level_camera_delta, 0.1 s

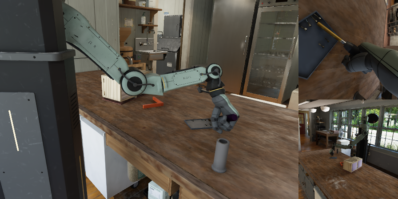R 302 404 753, -34 82 -45, 92 38 -1, 0, tips 44 76 123, 27 49 78, 7 48 77, -14 45 71. Base. Camera 425, 1 32 95, 100 -2 0

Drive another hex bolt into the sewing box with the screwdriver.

R497499502500503506500t499502498i501507492m500508494r500503496
